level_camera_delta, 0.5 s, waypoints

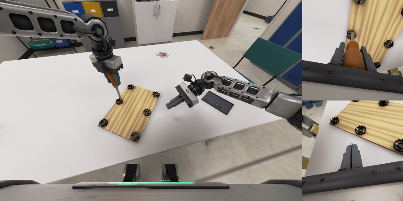R 87 401 280, -80 52 -29, -35 0 94, 2. L -171 313 356, 0 100 -1, 92 0 -39, 37. Base. Head 0 52. Camera 465, 0 79 62, 100 0 0

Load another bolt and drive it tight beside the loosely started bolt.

R500499500500501500498 L500488502500499500490 B500500500 E500499
